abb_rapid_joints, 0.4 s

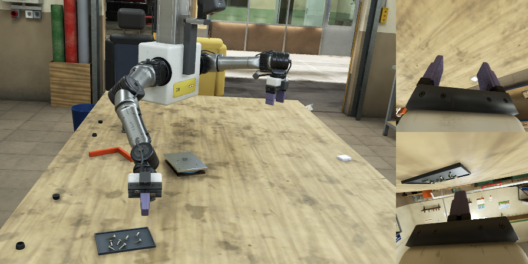R joints 96 69 -139 44 62 -16 -107, 507 -888 67, 51 -67 -54, 80 59 2, 0. L joints 96 11 -83 79 94 -100 57, 555 -16 224, 0 0 -100, 21 98 0, 72. Torso joints 198. Base. Camera 1115 -1735 633, -45 84 -31, 87 49 6
T_ROB_R: MoveAbsJ [96.0,69.4,-139.0,43.7,62.3,-15.9,-106.8], vmax, fine, tool0;
T_ROB_R: g_MoveTo 0.0;
T_ROB_L: MoveAbsJ [96.3,10.6,-82.6,78.9,94.4,-99.6,56.9], vmax, fine, tool0;
T_ROB_L: g_MoveTo 72.0;
Set_torso [197.9];
Set_base [0.0,0.0,0.0];

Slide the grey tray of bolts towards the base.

T_ROB_R: MoveAbsJ [97.0,68.2,-141.7,42.1,69.1,-17.3,-111.7], vmax, fine, tool0;
T_ROB_L: MoveAbsJ [97.1,10.3,-82.1,78.1,95.0,-100.4,56.6], vmax, fine, tool0;
Set_torso [187.2];
